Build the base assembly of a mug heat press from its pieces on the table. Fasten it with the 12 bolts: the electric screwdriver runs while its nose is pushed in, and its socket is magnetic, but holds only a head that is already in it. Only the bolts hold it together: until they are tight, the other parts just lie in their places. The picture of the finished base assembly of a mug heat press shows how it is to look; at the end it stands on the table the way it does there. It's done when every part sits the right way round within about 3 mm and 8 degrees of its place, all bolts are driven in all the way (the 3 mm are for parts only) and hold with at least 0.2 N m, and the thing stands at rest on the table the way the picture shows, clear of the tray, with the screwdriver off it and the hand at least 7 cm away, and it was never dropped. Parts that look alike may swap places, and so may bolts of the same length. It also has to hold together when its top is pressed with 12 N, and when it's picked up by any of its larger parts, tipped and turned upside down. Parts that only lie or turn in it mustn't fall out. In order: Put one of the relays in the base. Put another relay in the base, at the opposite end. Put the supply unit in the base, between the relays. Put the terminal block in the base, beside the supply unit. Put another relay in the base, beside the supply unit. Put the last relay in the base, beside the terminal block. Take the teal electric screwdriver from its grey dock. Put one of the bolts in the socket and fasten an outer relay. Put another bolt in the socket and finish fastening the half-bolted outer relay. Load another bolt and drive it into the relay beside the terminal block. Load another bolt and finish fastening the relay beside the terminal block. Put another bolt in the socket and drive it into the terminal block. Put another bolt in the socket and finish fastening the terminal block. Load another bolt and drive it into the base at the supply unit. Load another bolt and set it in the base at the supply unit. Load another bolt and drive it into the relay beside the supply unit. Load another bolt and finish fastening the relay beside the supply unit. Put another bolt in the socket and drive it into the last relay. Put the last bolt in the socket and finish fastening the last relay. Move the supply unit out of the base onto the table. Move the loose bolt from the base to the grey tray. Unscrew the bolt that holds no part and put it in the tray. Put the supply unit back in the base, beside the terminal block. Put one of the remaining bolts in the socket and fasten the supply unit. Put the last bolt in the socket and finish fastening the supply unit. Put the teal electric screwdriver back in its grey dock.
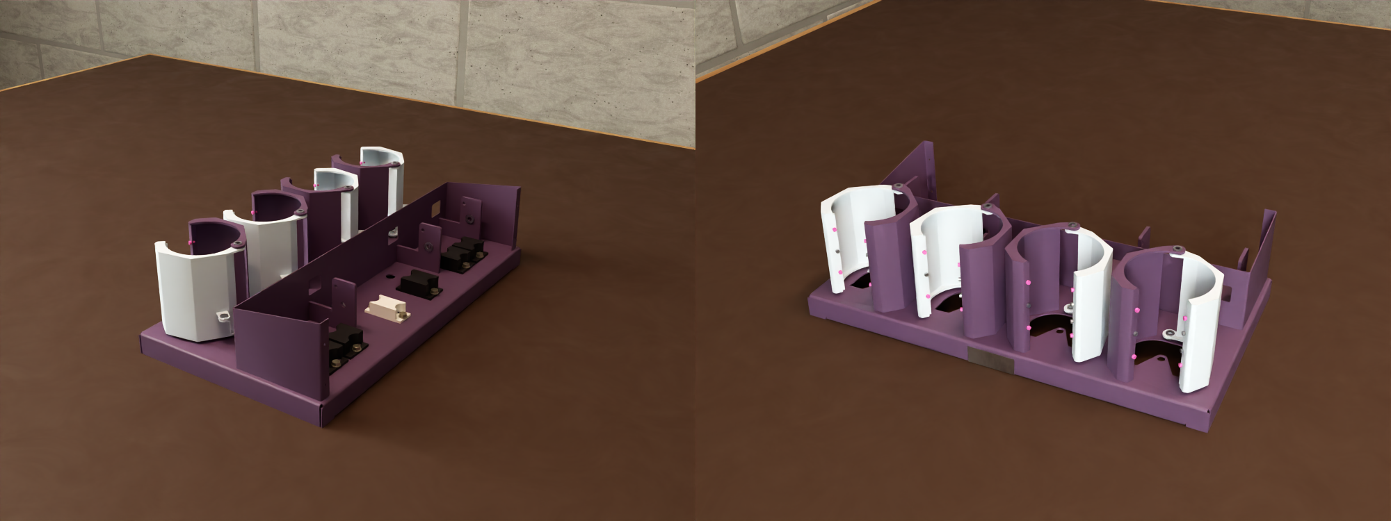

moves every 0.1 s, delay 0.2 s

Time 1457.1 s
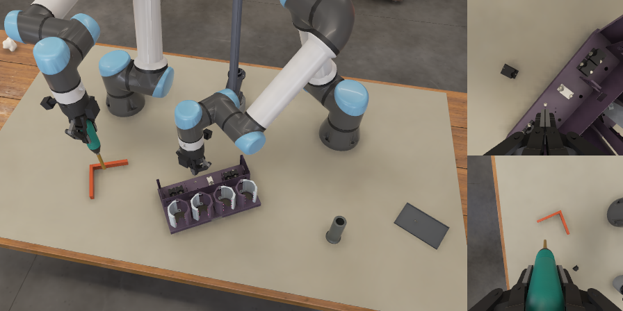C554 R400733436503600501523499597036 L470795446500600501586500448000

R500499500500500500500
hold
hold
hold
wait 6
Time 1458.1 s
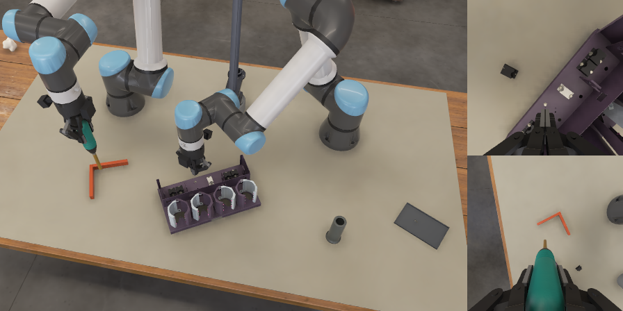C554 R398733435502600500527499596036 L470795446500600500586500448000

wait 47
L500502500500501500500
L500507500500505500500
L501513500500510500500
L501516500500512500500
L501515500500512500500
L501514500500511500500
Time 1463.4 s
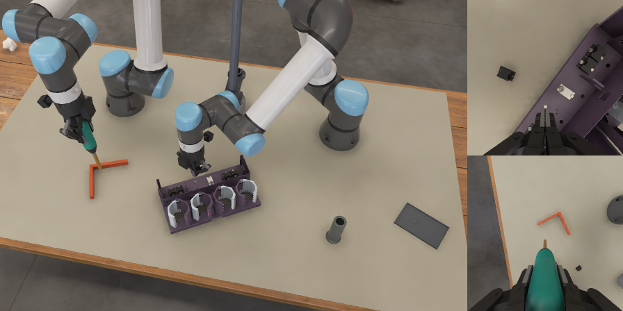C554 R398733435502600500527499596036 L470798446500600501581500442000

L501511500500509500500
L500506500500505500500
hold
L500500500
